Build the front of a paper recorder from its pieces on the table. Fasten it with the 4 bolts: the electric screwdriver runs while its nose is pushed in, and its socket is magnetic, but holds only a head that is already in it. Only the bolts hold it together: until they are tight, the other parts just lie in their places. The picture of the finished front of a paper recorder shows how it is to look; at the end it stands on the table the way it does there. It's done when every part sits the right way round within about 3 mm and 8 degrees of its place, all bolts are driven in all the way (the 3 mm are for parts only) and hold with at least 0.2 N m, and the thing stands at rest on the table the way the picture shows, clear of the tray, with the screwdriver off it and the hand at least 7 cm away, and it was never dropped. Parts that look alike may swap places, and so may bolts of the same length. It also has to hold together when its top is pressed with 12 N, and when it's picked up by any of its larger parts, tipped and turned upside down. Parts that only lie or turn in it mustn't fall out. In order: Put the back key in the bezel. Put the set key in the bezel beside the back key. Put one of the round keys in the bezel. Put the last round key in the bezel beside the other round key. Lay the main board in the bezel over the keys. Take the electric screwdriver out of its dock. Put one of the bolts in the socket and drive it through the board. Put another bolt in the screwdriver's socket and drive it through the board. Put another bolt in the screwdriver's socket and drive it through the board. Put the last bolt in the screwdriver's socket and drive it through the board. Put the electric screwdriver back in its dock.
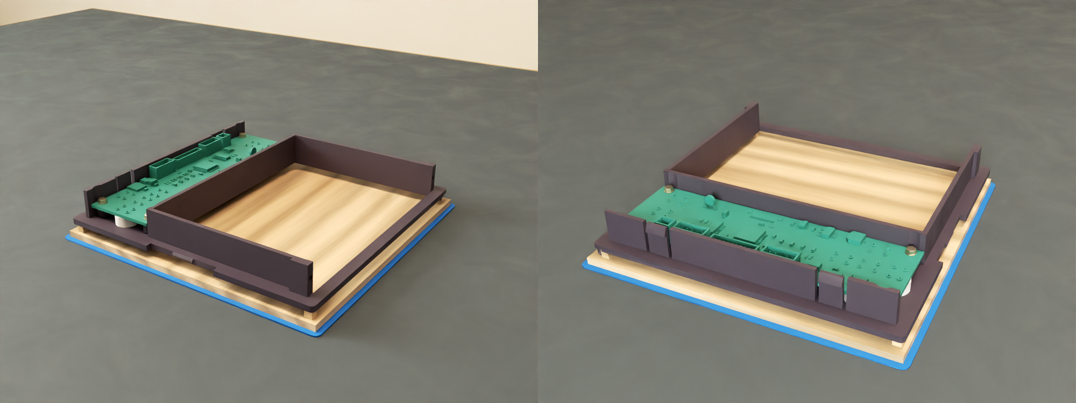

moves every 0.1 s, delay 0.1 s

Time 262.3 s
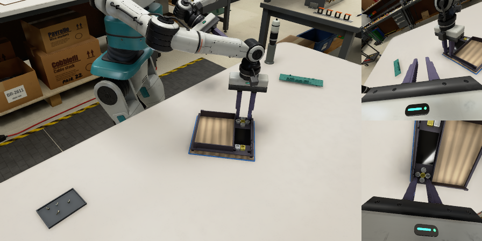C537 R557672480500600500402500517028e487583462 L551628528574547452437525426027e545591621

hold
hold
hold
hold
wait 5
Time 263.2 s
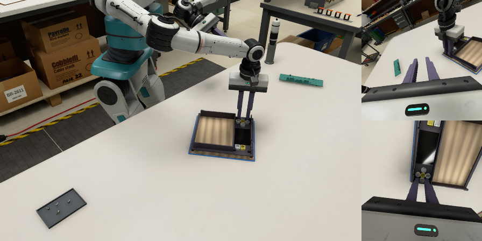C537 R557672480500600500401500517020e487583463 L551628528574547452437525426027e545591621

hold
hold
hold
hold
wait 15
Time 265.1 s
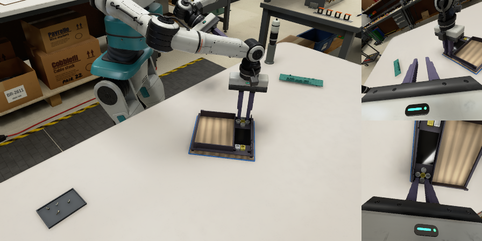C537 R557672480500600500401500517020e487583463 L551628528574547452437525426027e545591621

hold
hold
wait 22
R500500499 L500501501
R500496499 L501503507502501502500
